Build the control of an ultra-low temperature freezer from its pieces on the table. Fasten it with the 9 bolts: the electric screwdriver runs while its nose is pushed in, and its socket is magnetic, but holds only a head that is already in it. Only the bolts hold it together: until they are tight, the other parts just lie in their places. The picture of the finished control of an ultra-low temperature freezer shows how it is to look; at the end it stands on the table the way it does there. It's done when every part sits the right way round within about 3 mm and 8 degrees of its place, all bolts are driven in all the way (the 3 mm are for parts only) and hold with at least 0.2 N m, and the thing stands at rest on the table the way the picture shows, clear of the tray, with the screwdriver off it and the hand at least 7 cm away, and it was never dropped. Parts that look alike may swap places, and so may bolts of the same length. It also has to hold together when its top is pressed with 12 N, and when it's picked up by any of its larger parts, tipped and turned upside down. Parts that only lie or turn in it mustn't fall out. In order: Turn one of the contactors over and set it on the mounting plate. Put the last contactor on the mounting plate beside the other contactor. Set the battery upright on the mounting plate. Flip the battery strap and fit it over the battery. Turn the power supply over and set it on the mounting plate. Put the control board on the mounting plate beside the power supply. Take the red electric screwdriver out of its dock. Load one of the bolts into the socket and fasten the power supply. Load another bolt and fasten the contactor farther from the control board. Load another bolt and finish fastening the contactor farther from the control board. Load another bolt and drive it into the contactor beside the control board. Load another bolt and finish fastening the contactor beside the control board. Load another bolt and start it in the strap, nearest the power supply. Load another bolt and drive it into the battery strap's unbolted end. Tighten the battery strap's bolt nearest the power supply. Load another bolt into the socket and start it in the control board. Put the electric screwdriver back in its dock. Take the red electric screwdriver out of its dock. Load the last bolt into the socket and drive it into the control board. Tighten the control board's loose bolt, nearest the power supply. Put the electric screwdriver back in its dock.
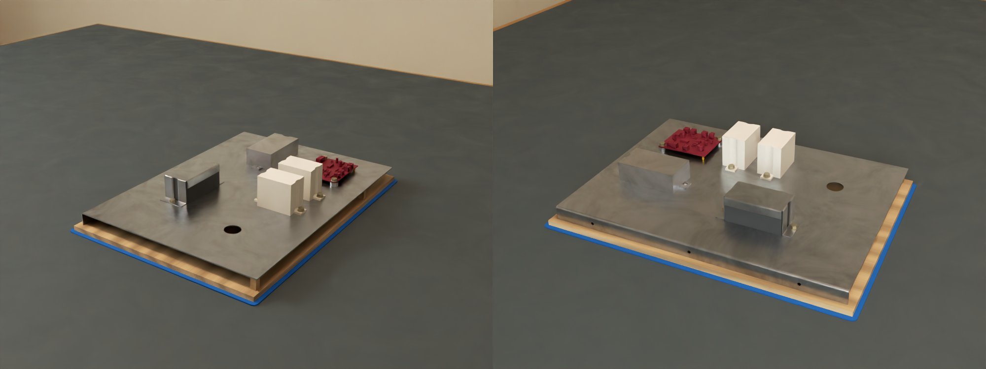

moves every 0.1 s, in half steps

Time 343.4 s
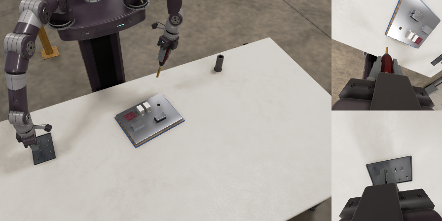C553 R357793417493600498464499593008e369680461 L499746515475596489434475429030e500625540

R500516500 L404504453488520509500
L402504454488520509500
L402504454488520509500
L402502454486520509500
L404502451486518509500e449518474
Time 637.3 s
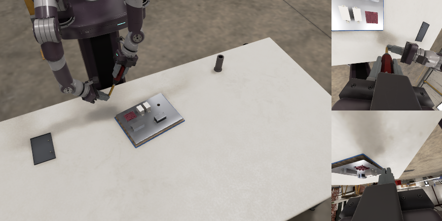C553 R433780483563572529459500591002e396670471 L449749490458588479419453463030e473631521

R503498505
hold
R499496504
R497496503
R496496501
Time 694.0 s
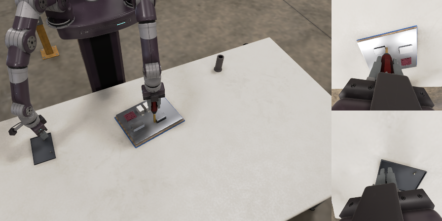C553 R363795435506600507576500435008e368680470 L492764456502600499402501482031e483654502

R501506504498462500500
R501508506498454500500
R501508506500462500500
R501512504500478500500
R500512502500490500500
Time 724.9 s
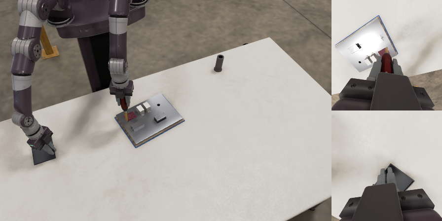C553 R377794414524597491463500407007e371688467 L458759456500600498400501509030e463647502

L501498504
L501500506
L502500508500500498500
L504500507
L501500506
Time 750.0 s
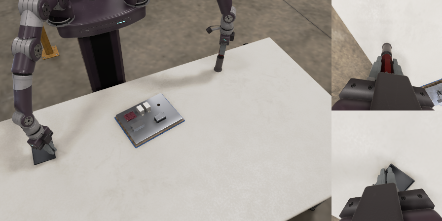C553 R377794414524597491463500407007e371688467 L583766555502600501481501402030e544651563

hold
hold
hold
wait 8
L498498500498500500518
hold
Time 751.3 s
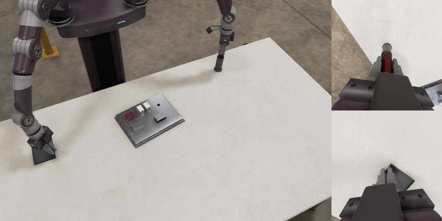C553 R377794414524597491463500407007e371688467 L583766555502600501481501402041e544651563

hold
L498498500
hold
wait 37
L498502502500500500497
L497506503500500502507
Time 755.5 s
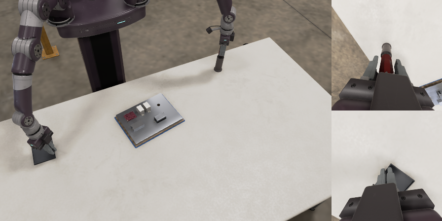C553 R377794414524597491463500407007e371688467 L583767555502600500481501402048e544652563

L497510503500500502505
L497512503502500502500
L497510503
hold
hold
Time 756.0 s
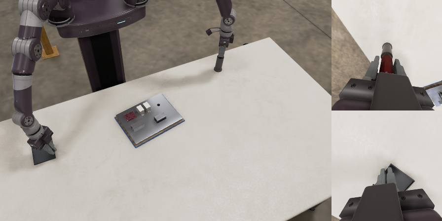C553 R377794414524597491463500407007e371688467 L583769556501600501481502402043e545654562

L498498500500500500460
L498498500500500500460
L498498500500500500490
L498498500500500500490
L498498500498500500490
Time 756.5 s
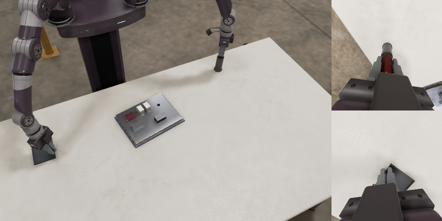C553 R377794414524597491463500407007e371688467 L583769556501600502481502402030e545654562

hold
hold
hold
L498498500500500500500
hold
hold
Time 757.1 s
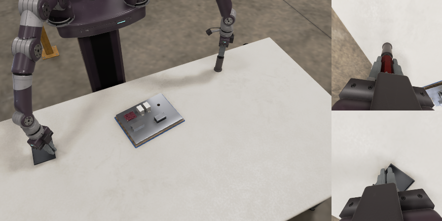C553 R377794414524597491463500407007e371688467 L583769556500600501481501402030e545654562

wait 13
L498492500
L498482500
L498464502
L498444502
L498430502
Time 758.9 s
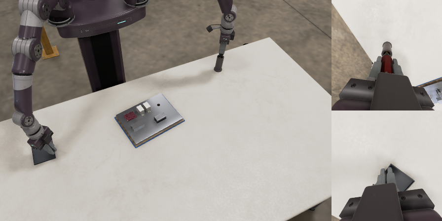C553 R377794414524597491463500407007e371688467 L583763556501600501481501402030e543649563

L498422502
L500418500
L500416500
L498424500
L498440502
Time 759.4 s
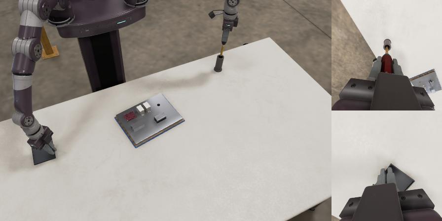C553 R377794414524597491463500407007e371688467 L583742556501600501481501402030e536634564

L498462502
L500480500
hold
hold
hold
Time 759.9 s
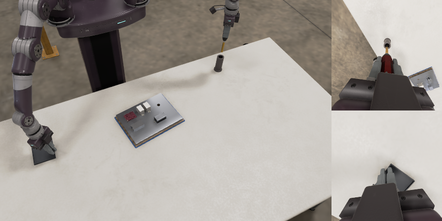C553 R377794414524597491463500407007e371688467 L583738555500600501481501402030e534631564

hold
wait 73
R497500503500500502503
R491502506507500515503
R486506509512500528490
R486508509511500532500
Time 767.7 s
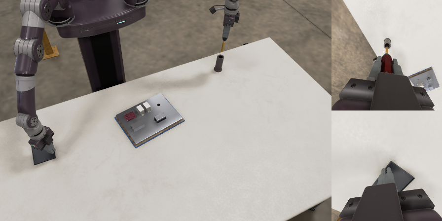C553 R376795415511599497463501407000e374688465 L583738555500600501481501402030e534631564

R488508509510500528500
R491506506506500517500
R494504501 L497496503
R497506503500500502500
R496504501
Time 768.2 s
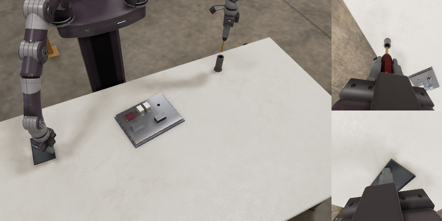C553 R374797416500600500463500407000e377690464 L583738556500600501481501402030e534631564

R493502497
R489502496
R487502495
R485502495
R485502495
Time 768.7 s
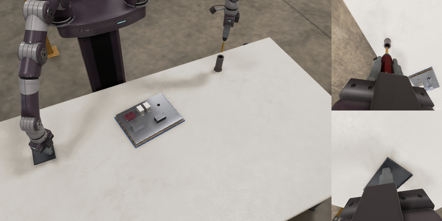C553 R371797414500600500463500407000e376692464 L583738556500600501481501402030e534631564

R485502495
R487498495
R489494494500500498514
R499490494495500487507
R511486496491500475507
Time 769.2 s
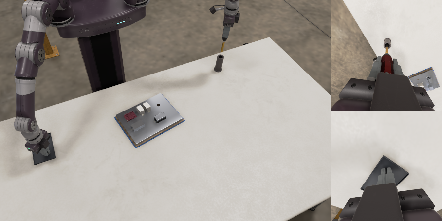C553 R370796413507600498463501407004e374692464 L583738555500600501481501402030e534631564

R516484497487500468500
R516486497487500468500
R509490496491500479500
hold
hold
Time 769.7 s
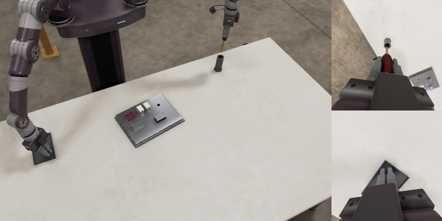C553 R373794412524597491463500407008e369690466 L583738556500600501481501402030e534631564

hold
hold
hold
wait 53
R500502502500504498500
R502508502500518500500
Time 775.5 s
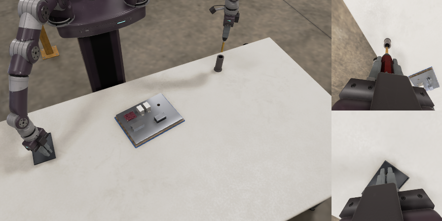C553 R373794412524597491462500407008e369690466 L583738556500600501481501402030e534631564

R503512503500526500500
R501514504500520500500
R500516502500510500500
R498512500
R498506500
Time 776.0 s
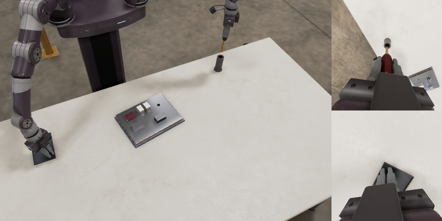C553 R374798412522597488449501414008e369692466 L583738556500600501481501402030e534631564

hold
hold
R498502502500500500503
R498502502500500500503
R498502502500500498497
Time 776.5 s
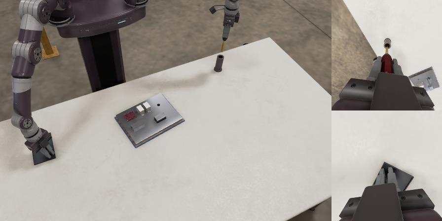C553 R374798412522597487449500414005e369692466 L583738556500600501481501402030e534631564

hold
R498502502500500500500
hold
hold
R498502502500500500495
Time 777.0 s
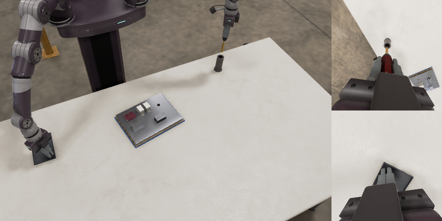C553 R374798412522597487449500414002e369692466 L583738556500600501481501402030e534631564

hold
hold
hold
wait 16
L491496498
L475496489498504502500
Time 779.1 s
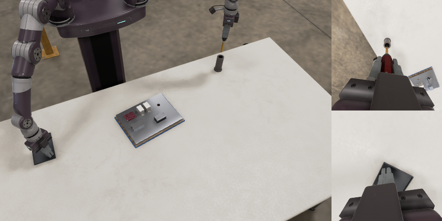C553 R374798412522597487449500414002e369692466 L582738555500600501481501402030e534631564

L457498481499508504500
L441498472497512505500
L431500466495514507500
L420500462496516509500
L414502461496516509500
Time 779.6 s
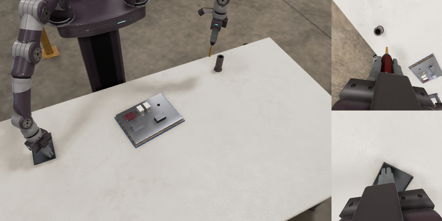C553 R374798412522597487449500414002e369692466 L564739547495600499468497405030e529626560

L413504459493518508500
L413504457493518508500
L413502457494516510500
L413502459494516510500
L413506459493518508500
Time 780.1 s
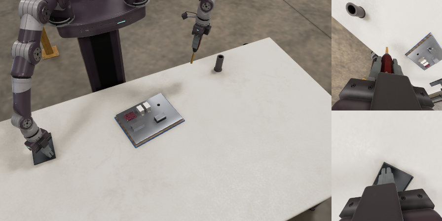C553 R374798412522597487449500414002e369692466 L541741535487599495454490412030e521622553

R498498502 L415508459491518508500
R498484502 L415504457491516508500
R501464504502500500500 L415504457491516508500
R506442511503506497500 L413504459491518508500
R520438526509518494500 L416504461491518508500e475502460
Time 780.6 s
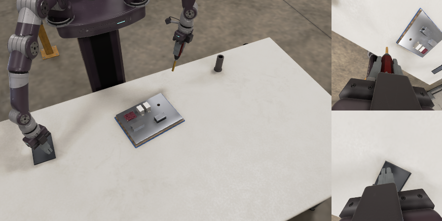C553 R375790413523596487446502416002e370684466 L518743524480598492441481421030e513621544

R540458555520542489500 L416504461491516508500
R558484579530562485500 L415504459490516508500
R567496590533570485500 L415506459490518508500
R568496590537572484500 L415504459490518508500
R569498591538572486500 L413504459490516508500
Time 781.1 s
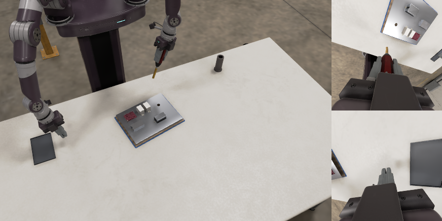C553 R391786434531595498411528465002e376671468 L495745513472595489431472433030e503623534

R567500594541572489500 L415504457489516506500
R567500594547570492500 L415506457489516506500e452514467
R567498594552570493500 L415506459490516508500
R567498594553570499500 L415506457487516507500
R568498596556570502500 L415506457487516507500
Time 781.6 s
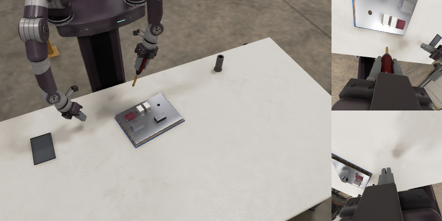C553 R409787458539591516413530540002e385668468 L472748502466593485424463447030e489627527

R566498596557568506500 L415504459489516506500
R565498592553566507500 L416504461489516506500
R565498584538562506500 L424504463489514506500
R561498573523556503500 L434502467489512506500
R545498558515544503500 L445502475491510506500e470514484
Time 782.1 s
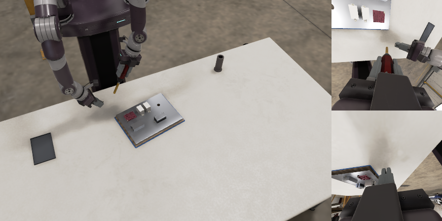C553 R426787479547585524450504586002e397668471 L452750492459590482419456461030e475632522

R527498541513530501500 L459500482493508504500
R513498522 L477498489
hold
hold
hold
hold
